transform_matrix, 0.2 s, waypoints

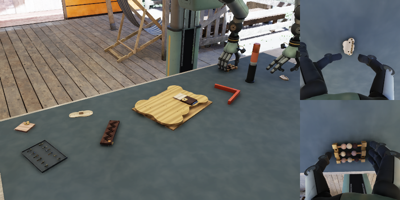R 296 42 23, 0 0 -100, 4 -100 0, 98, tips 0 -59 145, 23 57 147, 0 57 147, -23 57 147. L 553 211 45, -1 -2 -100, 39 92 -2, 37, tips 0 28 129, 23 -102 129, 0 -26 131, -23 -102 129. Base. Camera 1347 -1123 644, -75 44 -50, 51 86 0
right matrix: 0.999 0.042 0.003 0.296 0.042 -0.999 0.001 0.042 0.003 -0.001 -1.000 0.023; gripper: 0.098; thumb: 0.000 -0.059 0.145; index: 0.023 0.057 0.147; middle: 0.000 0.057 0.147; ring: -0.023 0.057 0.147
left matrix: -0.922 0.386 -0.011 0.553 0.386 0.922 -0.015 0.211 0.004 -0.018 -1.000 0.045; gripper: 0.037; thumb: 0.000 0.028 0.129; index: 0.023 -0.102 0.129; middle: 0.000 -0.026 0.131; ring: -0.023 -0.102 0.129
base: 0.000 0.000 0.000

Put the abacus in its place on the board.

right matrix: 0.999 0.043 0.003 0.295 0.043 -0.999 0.003 0.043 0.003 -0.002 -1.000 0.018; gripper: 0.094; thumb: 0.000 -0.055 0.145; index: 0.023 0.054 0.147; middle: 0.000 0.054 0.147; ring: -0.023 0.054 0.147
left matrix: -0.922 0.386 -0.011 0.553 0.386 0.922 -0.015 0.211 0.004 -0.018 -1.000 0.046; gripper: 0.036; middle: 0.000 -0.027 0.131
base: 0.000 0.001 0.000
